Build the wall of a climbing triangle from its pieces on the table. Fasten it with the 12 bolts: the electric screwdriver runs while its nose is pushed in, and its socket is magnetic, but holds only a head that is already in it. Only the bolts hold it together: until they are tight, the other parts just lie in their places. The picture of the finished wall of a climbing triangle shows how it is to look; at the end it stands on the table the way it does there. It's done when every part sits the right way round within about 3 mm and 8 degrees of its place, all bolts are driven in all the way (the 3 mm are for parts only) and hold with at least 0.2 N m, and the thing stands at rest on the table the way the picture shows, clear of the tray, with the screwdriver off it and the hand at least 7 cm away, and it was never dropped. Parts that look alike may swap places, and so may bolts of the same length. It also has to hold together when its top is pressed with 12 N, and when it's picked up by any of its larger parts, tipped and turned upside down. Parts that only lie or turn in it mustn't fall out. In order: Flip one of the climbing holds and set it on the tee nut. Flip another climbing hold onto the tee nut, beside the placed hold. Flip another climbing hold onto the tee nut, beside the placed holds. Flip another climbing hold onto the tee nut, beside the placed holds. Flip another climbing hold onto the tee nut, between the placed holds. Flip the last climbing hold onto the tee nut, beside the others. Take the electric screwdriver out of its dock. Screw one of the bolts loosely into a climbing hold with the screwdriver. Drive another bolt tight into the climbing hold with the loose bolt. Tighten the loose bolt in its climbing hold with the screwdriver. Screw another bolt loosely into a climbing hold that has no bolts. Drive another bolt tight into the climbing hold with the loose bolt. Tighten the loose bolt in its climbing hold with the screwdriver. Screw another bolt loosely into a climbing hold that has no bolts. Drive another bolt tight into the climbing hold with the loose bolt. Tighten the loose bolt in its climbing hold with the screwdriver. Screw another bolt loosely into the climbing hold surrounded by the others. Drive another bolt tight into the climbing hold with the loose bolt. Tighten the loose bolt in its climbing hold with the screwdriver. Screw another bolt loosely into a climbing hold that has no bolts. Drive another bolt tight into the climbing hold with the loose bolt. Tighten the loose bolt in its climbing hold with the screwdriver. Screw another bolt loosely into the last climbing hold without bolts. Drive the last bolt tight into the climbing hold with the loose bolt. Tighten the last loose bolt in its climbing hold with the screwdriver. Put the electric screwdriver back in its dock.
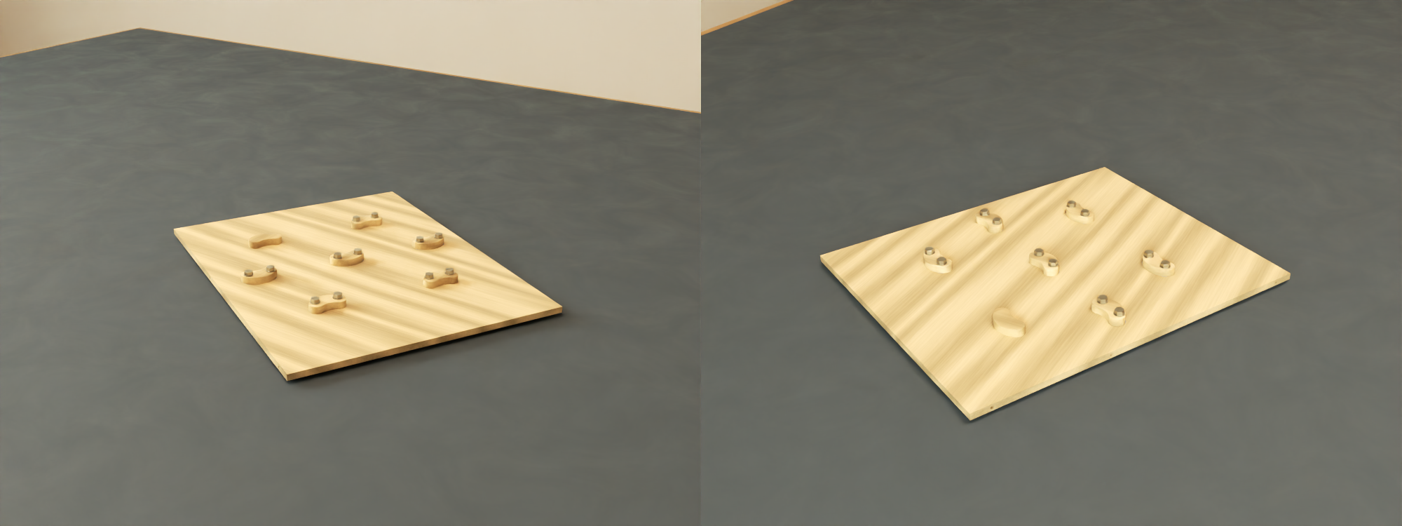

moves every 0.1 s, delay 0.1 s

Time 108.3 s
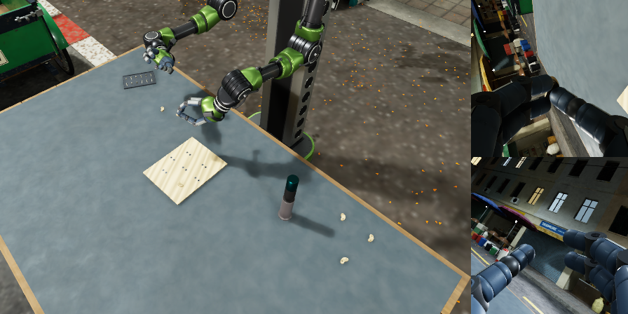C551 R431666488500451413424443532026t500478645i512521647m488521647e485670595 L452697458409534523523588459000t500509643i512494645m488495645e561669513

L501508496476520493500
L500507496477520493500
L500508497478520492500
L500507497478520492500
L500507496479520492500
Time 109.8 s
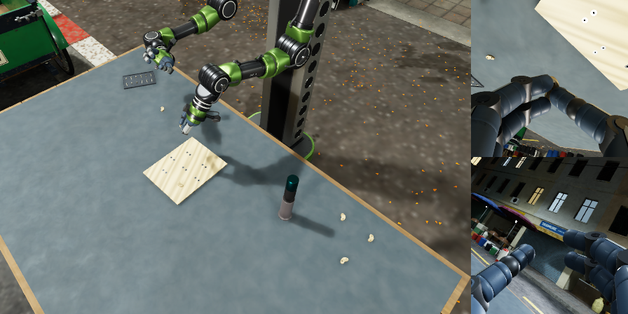C551 R431666488500451413424443532026t500478645i512521647m488521647e485670595 L453707454455583532479526406000t500509643i512494645m488495645e549667505

L500505498484518490500
L500506498485518490500
L500505498485517490500
L500503499489513493500
hold
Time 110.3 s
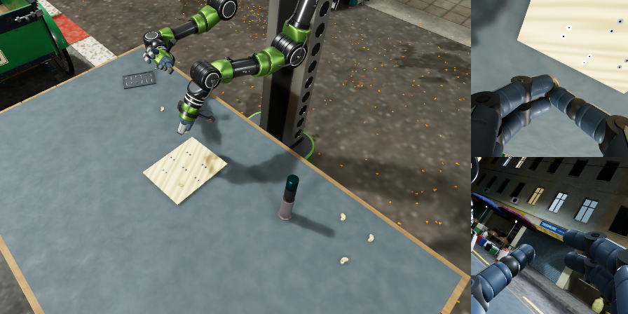C551 R431666488500451413424443532026t500478645i512521647m488521647e485670595 L453710452474594522459510409000t500509643i512494645m488495645e546666505

hold
L501500500499501499500
hold
hold
hold
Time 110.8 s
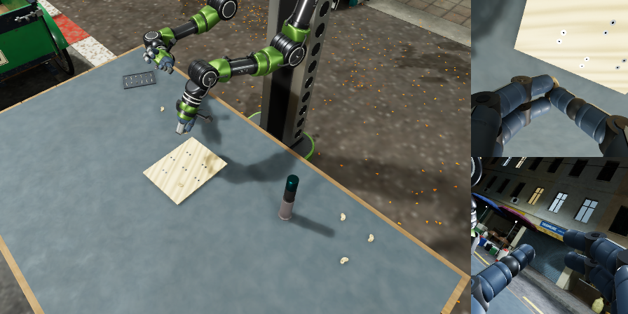C551 R431666488500451413424443532026t500478645i512521647m488521647e485670595 L453710452478595520456508411000t500509643i512494645m488495645e545665505

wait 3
L501500501499502499500
R500500500 L501501500495507496500
L500503499491512493500
L500504499488516490500
L499505499487517490500
L500505499487517490500
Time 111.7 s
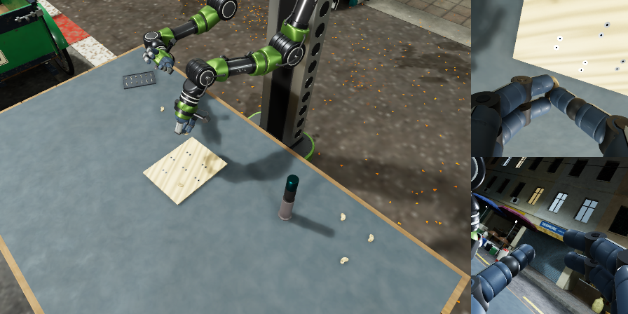C551 R431666488500451413424443532026t500478645i512521647m488521647e485670595 L454711452485598515447505415000t500509643i512494645m488495645e544665505

L500505500489515490500
L501503500491512492500
L501502500493509494500
hold
hold
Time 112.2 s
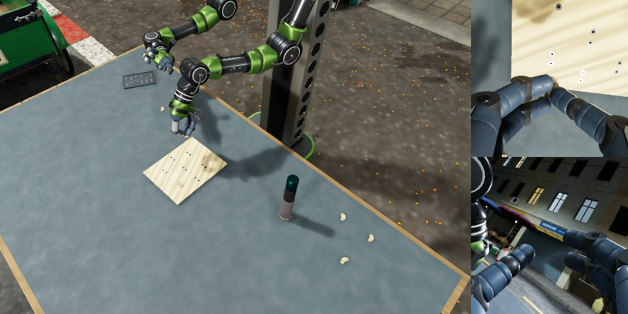C551 R431666488500451413424443532026t500478645i512521647m488521647e485670595 L454713451499600502432501426000t500509643i512494645m488495645e541664506

hold
hold
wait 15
L501502500
L500510500
L500520500
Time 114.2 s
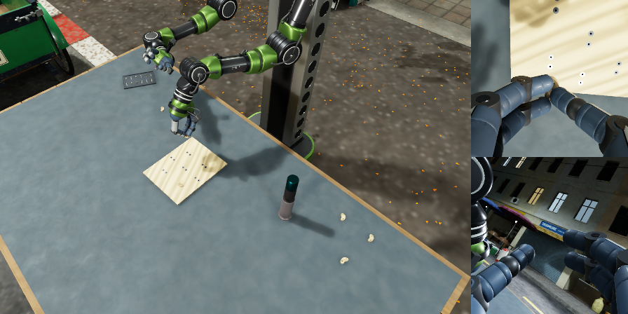C551 R431666488500451413424443532026t500478645i512521647m488521647e485670595 L454714451500600500431500428000t500509643i512494645m488495645e541664506

L500533501
L500543502
L500550503
L500550502
L501543502
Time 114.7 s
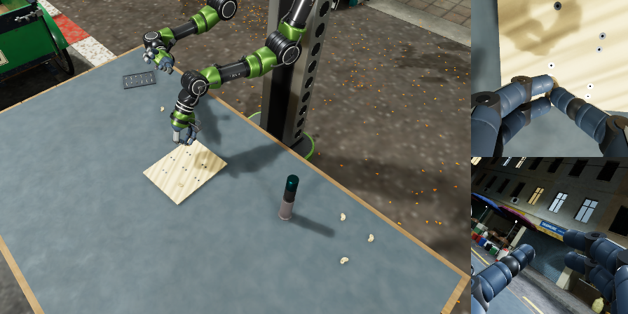C551 R431666488500451413424443532026t500478645i512521647m488521647e485670595 L453728451500600500431500428000t500509643i512494645m488495645e541664506

L502533501
L502521501
L501513501
hold
L500503500
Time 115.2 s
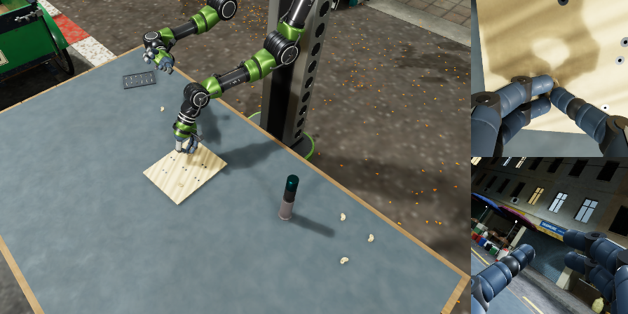C551 R431666488500451413424443532026t500478645i512521647m488521647e485670595 L454739451500600500431500428000t500509643i512494645m488495645e540664505

Lt500501500i500498500m500498500
Lt500506501i500492501m500491501
Lt500509502i500488501m500488501
Lt500510502
Lt500509503m500494501
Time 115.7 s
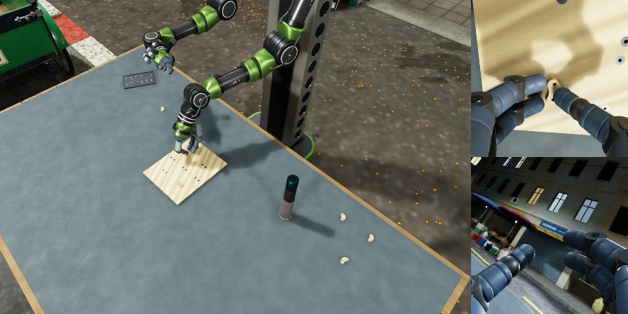C551 R431666488500451413424443532026t500478645i512521647m488521647e485670595 L453740451500600500431500428010t500514644i512487646m488487646e539664505

Lt500506501
Lt500504501
hold
Lt500500501
Lt500499500
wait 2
Lt500499500
hold
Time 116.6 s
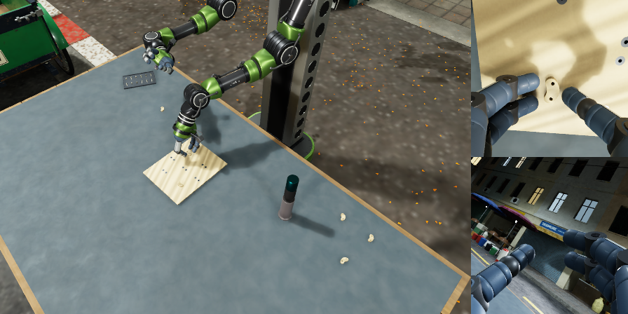C551 R431666488500451413424443532026t500478645i512521647m488521647e485670595 L453740451500600500431500428019t500519646i512482646m488483647e539664505

Lt500498500
hold
hold
hold
Lt500499499
hold
hold
hold
Lt500501500
hold
Lm500499500
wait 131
R495500503501501498500 L501495501
R487501506503503495500 L502490501501499501500
R473502511507507490500 L504484498503495503500
R459503517510510485500 L508480495505490506500
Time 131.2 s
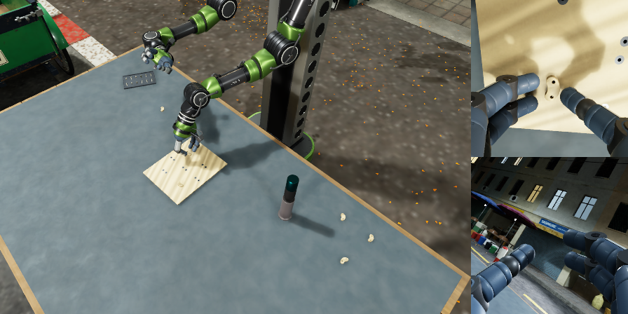C551 R428667489497453412423445532026t500478645i512521647m488521647e485670595 L454738451500600501431500428019t500519645i512482646m488482646e540664505

R449505524512513480500 L513479491509482510500
R444505531513514477500 L518480488513475514500
R443506536513516475500 L522483485517469517500
R444507540513517474500 L524485482519465519500
R447508544512518473500 L525486480520463520500
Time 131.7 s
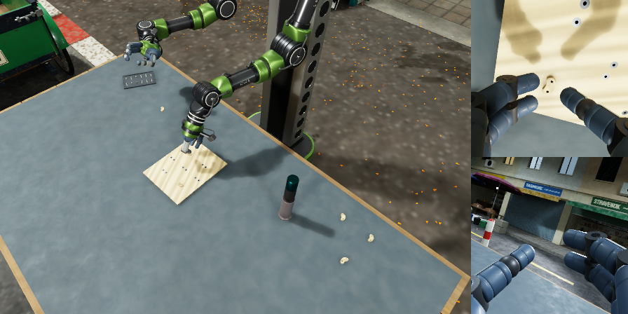C551 R408669499471472409416462538026t500478645i512521647m488521647e485670597 L459731448482598513454503411019t500519645i512482646m488482647e546666506

R449508547511518472500 L526487479520462521500
R451509551509518471500 L526487479521462521500
R454509554508519471500 L527487479521462520500
R458509557507519471500 L526486479522462520500
R462509559506520471500 L526486480522462520500
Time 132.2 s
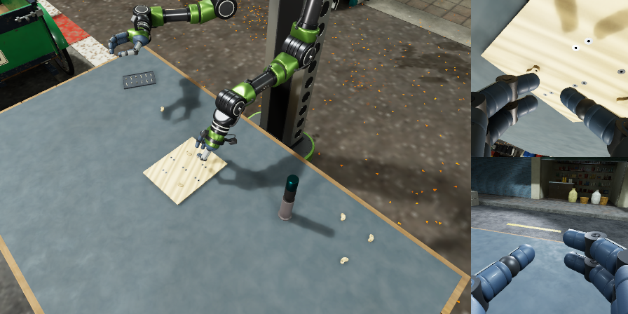C551 R388673518445500417417488555026t500478645i512521647m488521647e486670599 L467726440448583521499524403019t500519645i512482646m488482647e555668507

R467510563505521470500 L526487480522462520500
R471510566503521470500 L527488480522462520500
R475510569502522469500 L527489480522462520500
R479509572500523469500 L528488481523462521500
R484508572498523468500 L528488481523463521500
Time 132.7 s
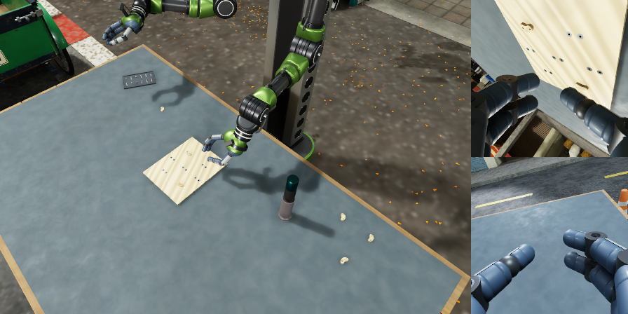C551 R375678543431530434435515575026t500478645i512521647m488521647e487670600 L476721431420560508534555424019t500519645i512482646m488482647e562669511

R489507573497524468500 L528488481523463521500
R495506572495525468500 L528488481523464520500
R500504573494526468500 L528487481524464521500
R505503572491527467500 L528487481524464521500
R509501572489528467500 L529488480524464521500
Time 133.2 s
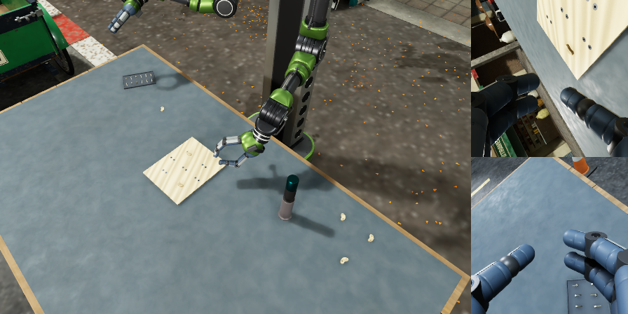C551 R372681572432557454474540588026t500478645i512521647m488521647e489670601 L486715423409537481542584467019t500519645i512482646m488482647e567670516

R513499569487528468500 L529488480524464521500
R517497565486528469500 L529488479525465522500
R519496555487524474500 L529487479525465522500
R517495543489520479500 L530486480526466523500
R513495528493514486500 L531486483527467523500
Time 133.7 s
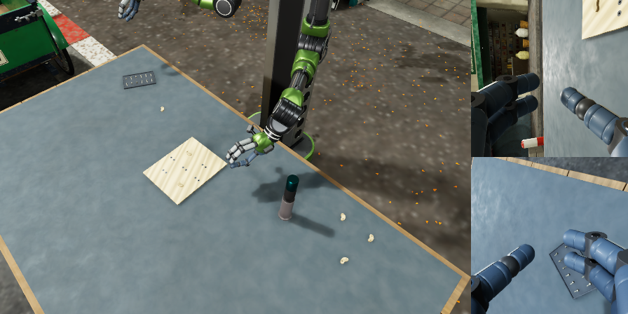C551 R377681597444575464524556579026t500478645i512521647m488521647e491670602 L496710414418524448520597514019t500519645i512482646m488482647e569670520

R507497516496508492500 L533485487528469524500
L536485492529471525500
L538484496530472526500t500501500i500499500m500499500
L540483500530473526500
L541482501530473526500
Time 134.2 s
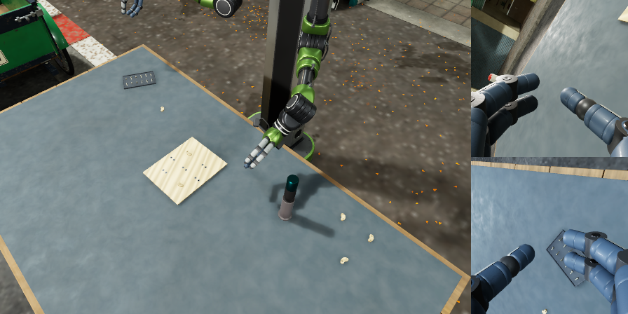C551 R380681603448578465537557574026t500478645i512521647m488521647e491670602 L510704409436525427477584550020t500519645i512482646m488482647e570670524

L541481502530474526500
L541482502530474527500i500499500m500499500
L540483502531474527500
L540482501530473527500t500501500
L540482500530473527500
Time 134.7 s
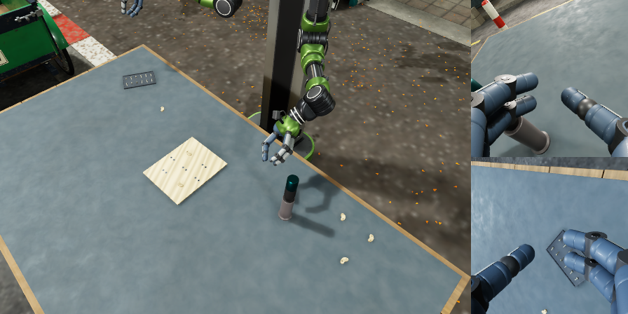C551 R380681603448578465537557574026t500478645i512521647m488521647e491670602 L526698408453538421434544561021t500520645i512481647m488481647e570670529

L540482500530473526500i500499500
L541482500531474526500
L542482500531474526500t500501500m500499500
L542482499531474527500
L542482498530473527500i500499500
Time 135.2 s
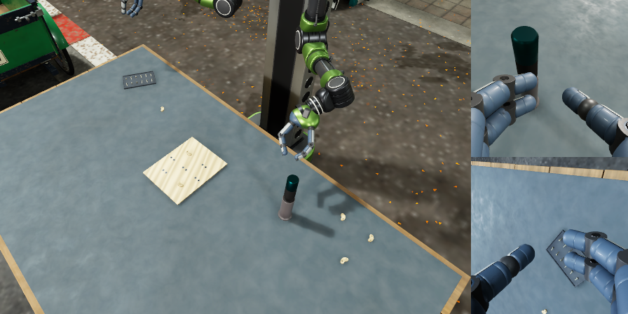C551 R380681603448578465537557574026t500478645i512521647m488521647e491670602 L542691408464557426408494539023t500521645i512480647m488480647e569670529

L542482498530473527500
L542482499530473526500t500501500m500499500
L541482500530474526500
L539483500528475525500
L534485500525478521500
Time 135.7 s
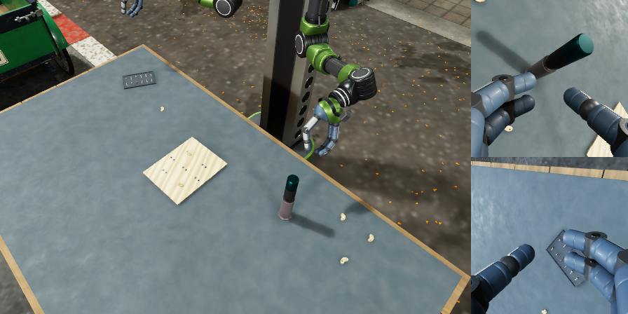C551 R380681603448578465537557574026t500478645i512521647m488521647e491670602 L558685407466573440411454495025t500522645i512479647m488479647e569670524

L527489500520483517500
L518492500513488511500
hold
L505497501
hold
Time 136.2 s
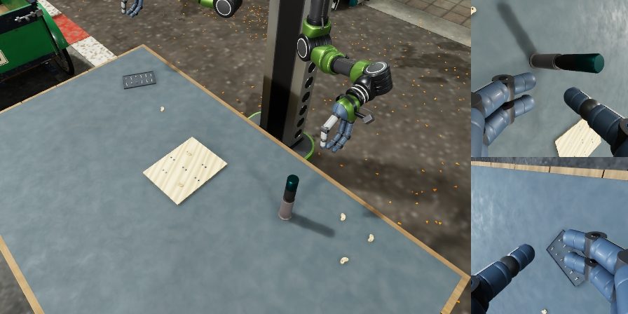C551 R380681603448578465537557574026t500478645i512521647m488521647e491670602 L567682407462578450425443468026t500522645i512479647m488479647e570670519

hold
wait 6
R501499501
Re499505501 Le501505498
Re497510501 Le501510496
Re495516502 Le502516495
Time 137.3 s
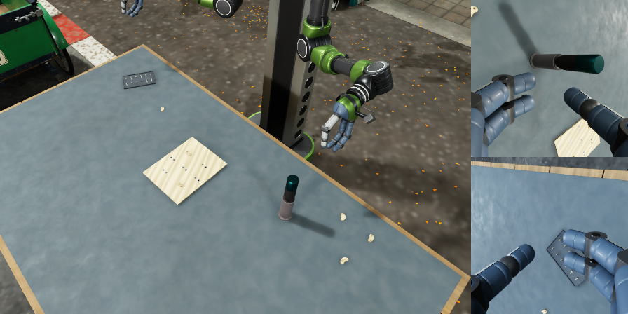C551 R380681603448578465537557574026t500478645i512521647m488521647e491670602 L567682408463578450425443467026t500522645i512479647m488479647e570670519

Re494519503 Le503519493
R501498500e492523503 Le503522492
Re491525504 Le504525491
Re490527504 Le504527490
Re489527505 Le505527489
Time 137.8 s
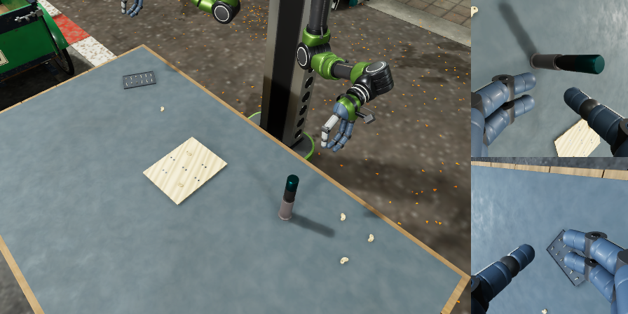C551 R380680603448578465537557574026t500478645i512521647m488521647e489678603 L567682408463578450425443467026t500522645i512479647m488479647e571678517

R500499501e488526505 Le505526488
Re489524505 Le505524488
R501500501e490521504 Le504521489
Re491518504 Le504518491
R501500501
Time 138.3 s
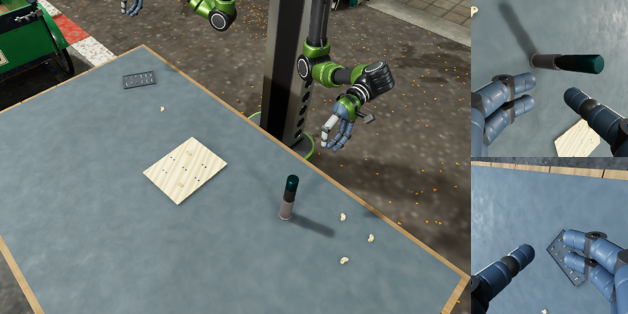C551 R380680603448578465537557574026t500478645i512521647m488521647e485687605 L567682408463578450425443467026t500522645i512479647m488479647e573687513

L501500501
hold
hold
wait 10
B500499500
B500493500
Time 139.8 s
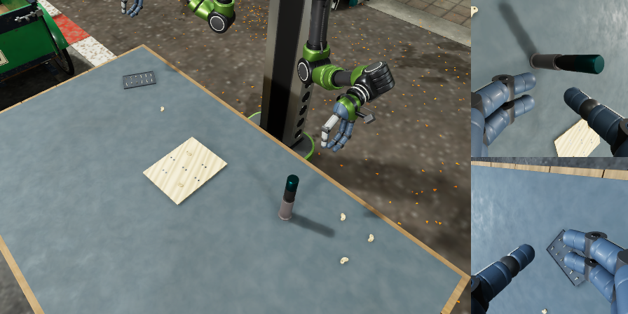C551 R380681603448578465537557574026t500478645i512521647m488521647e483690605 L567682408463578450425443467026t500522645i512479647m488479647e574690512

B500482500
B500469501
B501457501
B501448501
L498498503500500500500 B501441501
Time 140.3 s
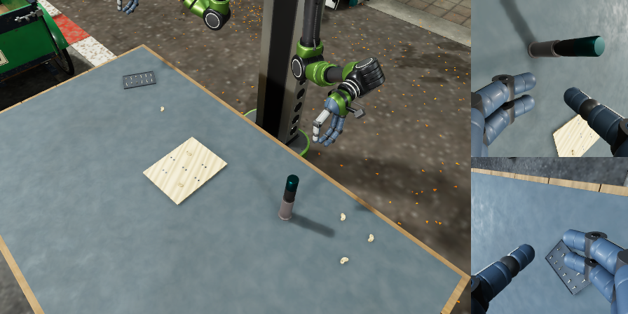C551 R372680610448578465536557574026t500478645i512521647m488521647e475690614 L560682415462578450425443467026t500522645i512479647m488479647e565690520

B500436502
B500434502
B500435502
B501438501
B501443501
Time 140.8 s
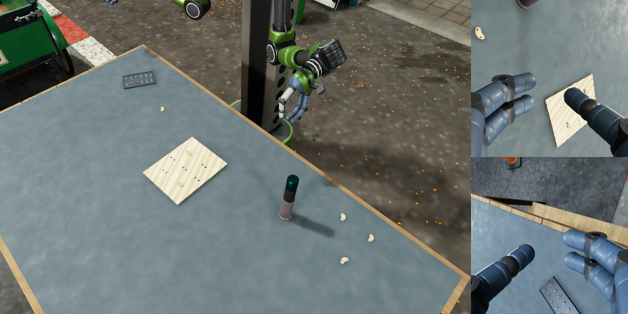C551 R348681634449578465536557574026t500478645i512521647m488521647e452690637 L537682440463578450425443466026t500522645i512479647m488479647e543690544

B501450501
B500460501
B500471501
B500484500
hold
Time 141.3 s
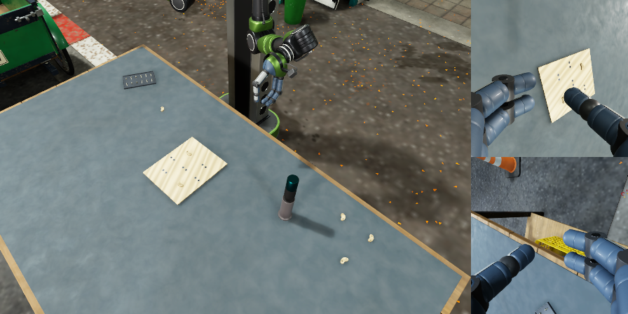C551 R330681651449578464536557574026t500478645i512521647m488521647e434690654 L520681458463578450425443466026t500522645i512479647m488479647e526690561

hold
hold
hold
hold
hold
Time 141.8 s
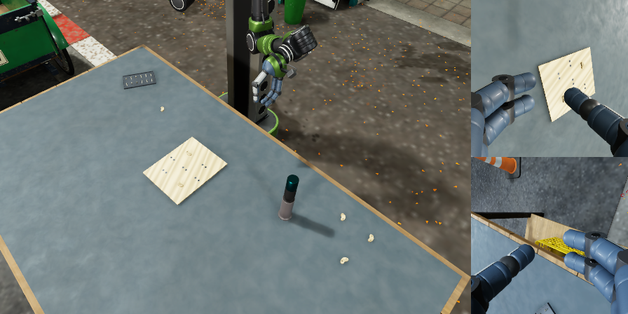C551 R330680650449578465536557574026t500478645i512521647m488521647e434690655 L520682457463578450425443466026t500522645i512479647m488479647e525690562

hold
L501500500
hold
hold
hold
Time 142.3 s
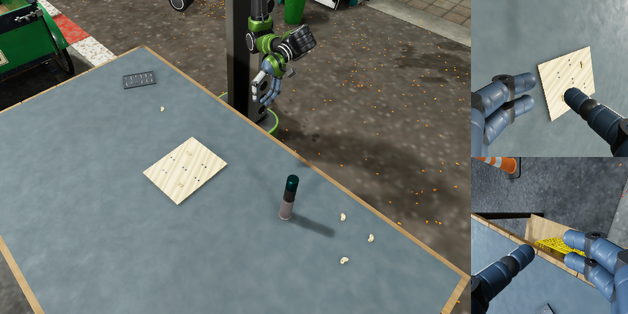C551 R330681651449578465536557574026t500478645i512521647m488521647e433690655 L519682458463578450425443466026t500522645i512479647m488479647e525690562

hold
hold
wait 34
R503501497501498500500
R508503490502495500500
R515507479504490501500
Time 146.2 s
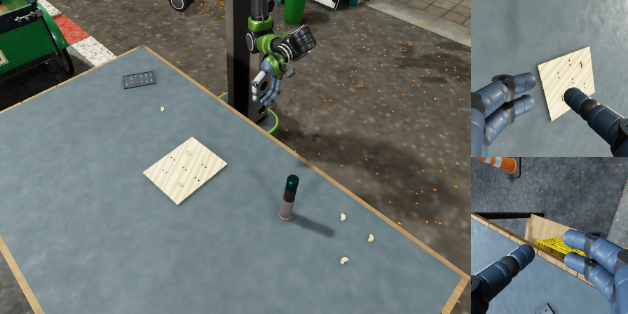C551 R330681651449578465536557574026t500478645i512521647m488521647e433690655 L519682458463578450425443466026t500522645i512479647m488479647e525690562

R523511467506485501500
R530514456507480501500
R534517450509477501500
R537518446509474501500
R539519444510473502500
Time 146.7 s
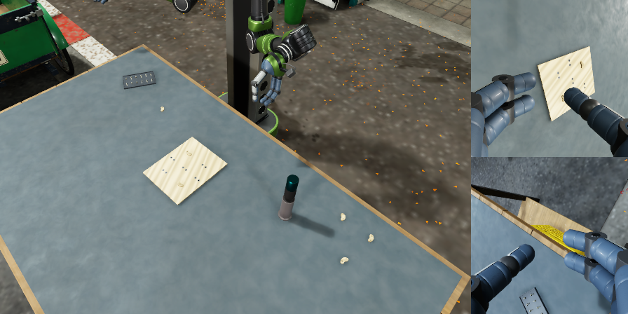C551 R338685638455581462520551584026t500478645i512521647m488521647e439691652 L519682458463578450425443466026t500522645i512479647m488479647e525690562

R540519443510473502500
R540519442510473502500
R540519442510473501500
R540519443510473501500
R541519443510473501500
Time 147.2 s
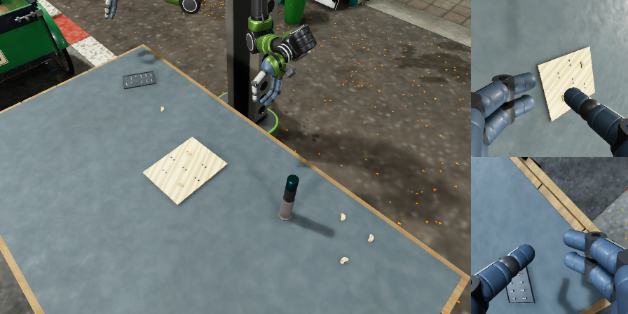C551 R353693615467586460487538592026t500478645i512521647m488521647e445691650 L519682458463578450425443466026t500522645i512479647m488479647e525690562

R541519443509473501500
R540519443509473501500
R539519442510473501500
R539518441510473501500
R539519440510473501500
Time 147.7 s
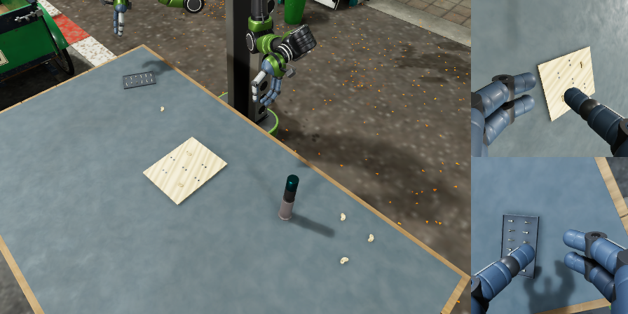C551 R368700592480591463455525586026t500478645i512521647m488521647e446691651 L519682458463578450425443466026t500522645i512479647m488479647e525690562

R540519440510473501500
R540519440510473501500
R541519440509473501500
R542519441509473501500
R542519441509473501500
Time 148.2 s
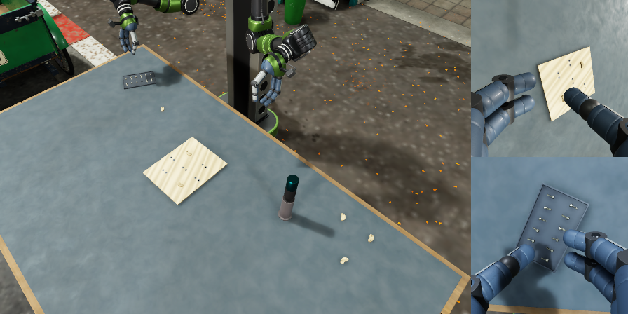C551 R383708569490595471427513567026t500478645i512521647m488521647e438691647 L519682458463578450425443466026t500522645i512479647m488479647e525690562

R541518441510473501500
R540518441510473501500
R539518441510473501500
R539519442510474501500
R539519442510474501500
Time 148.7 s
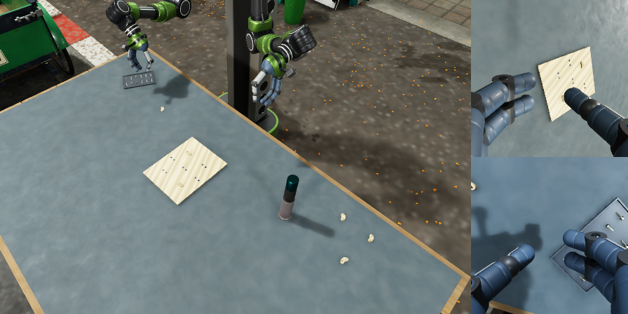C551 R399716546497598483407504537026t500478645i512521647m488521647e430688631 L519682458463578450425443466026t500522645i512479647m488479647e525690562

R538519443509474501500
R538519444509475501500
R534516450508478501500
R529512460506482501500
R520507473504487501500
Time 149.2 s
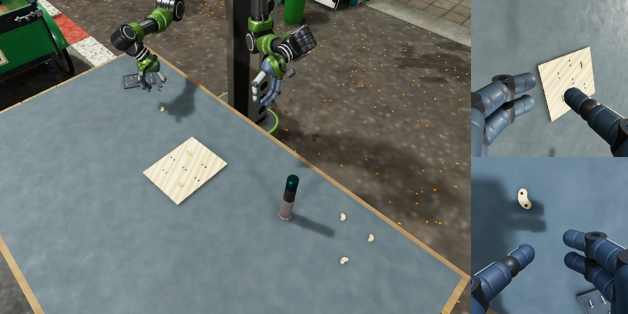C551 R413724523499600496400500505026t500478645i512521647m488521647e426679607 L519682458463578450425443466026t500522645i512479647m488479647e525690562

hold
R505501494
hold
hold
R500499501
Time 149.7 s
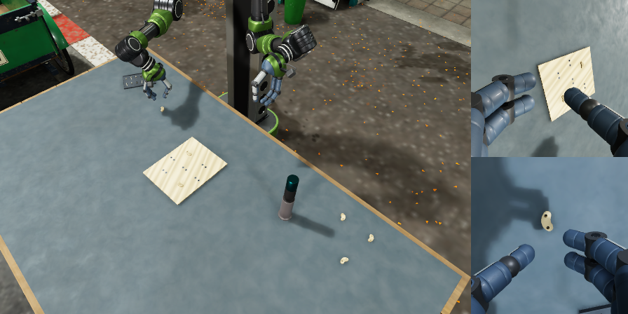C551 R418726516499600499400499493026t500478645i512521647m488521647e427673598 L519682458463578450425443466026t500522645i512479647m488479647e525690562

hold
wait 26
R500500501
R501505500500498500500t500501500i500499500
R502513499500497500500t500503500i500498500m500498500
R502523498500495500500t500503499i500497499
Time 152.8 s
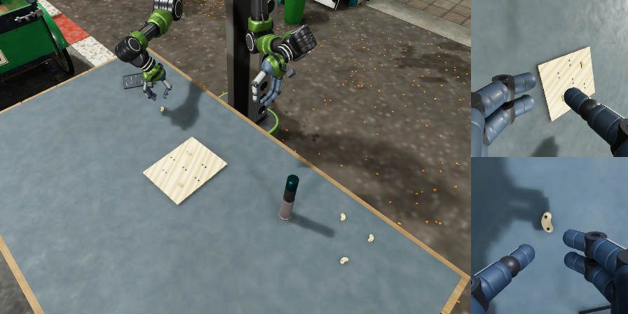C551 R418727516499600499400499492026t500478645i512521647m488521647e426673598 L519682458463578450425443466026t500522645i512479647m488479647e525690562

R502531498500494500500t500506498i500495499m500495499
R502532498t500508497i500493498m500493498
R501528498
R501520499t500497502i500502501m500502501
R501513501499499500500
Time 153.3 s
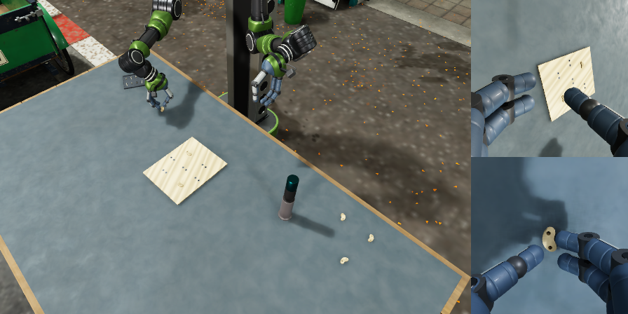C551 R419738515499600500401499487010t500487643i512514645m488514645e426671595 L519682458463578450425443466026t500522645i512479647m488479647e525690562

R501507501
hold
R500501501
hold
hold
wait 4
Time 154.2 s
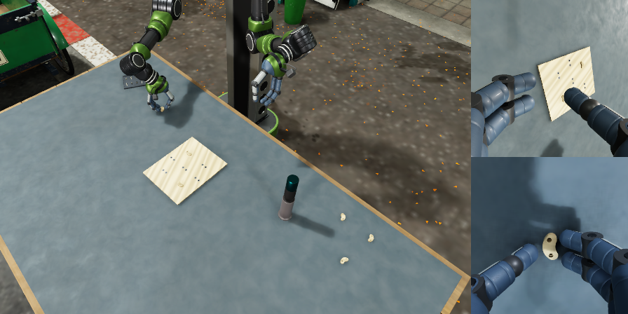C551 R419741515499600499401499486020t500481646i512518647m488518647e426670594 L519682458463578450425443466026t500522645i512479647m488479647e525690562

hold
Rt500505500i500495500m500495500
hold
Rt500506500i500495500m500495500
Rt500506500i500495500m500495500
Rt500506500i500495500m500495500
Rt500506500i500495500m500494500
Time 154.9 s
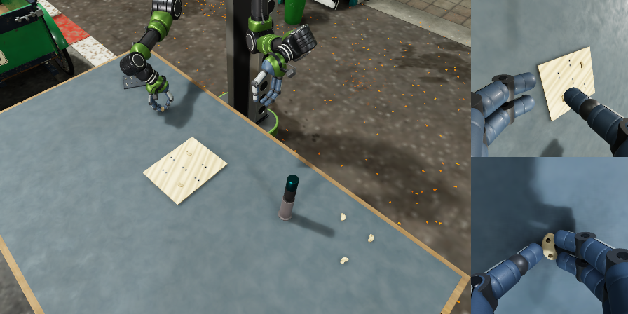C551 R419741514499600499401499486009t500486646i512512647m488512647e426670594 L519682458463578450425443466026t500522645i512479647m488479647e525690562

Rt500503499i500499499m500498499
Rt500506497i500497498m500497498
Ri500496498m500496498
Rt500507497m500495498
Ri500496499
hold
